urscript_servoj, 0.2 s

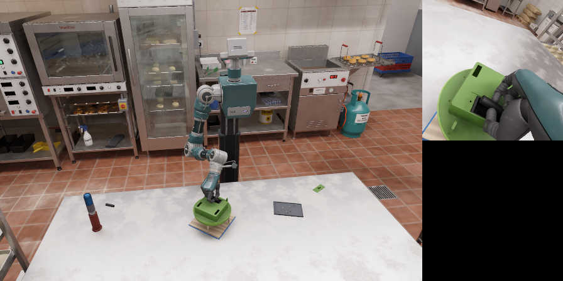R joints 9 17 -17 113 -13 -85 61, 532 -185 111, 20 8 -98, 76 -65 10, 3, tips 18 34 106, 18 59 107, 7 45 63, -10 43 56, -22 41 51. Torso joints 752. Base. Camera 1588 -306 1069, -86 9 -50, 12 99 -2
servoj([0.1488, 0.2901, -0.2918, 1.9664, -0.2213, -1.4802, 1.0700])
rq_move(247)
set_thumb([0.018, 0.034, 0.106])
set_index([0.018, 0.059, 0.107])
set_middle([0.007, 0.045, 0.063])
set_ring([-0.010, 0.043, 0.056])
set_little([-0.022, 0.041, 0.051])
set_torso([0.752])
set_base([0.000, 0.000, 0.0000])

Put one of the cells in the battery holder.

rq_move(244)
set_thumb([0.018, 0.033, 0.106])
set_index([0.018, 0.060, 0.107])
set_little([-0.021, 0.041, 0.051])
set_base([0.000, 0.000, -0.0002])
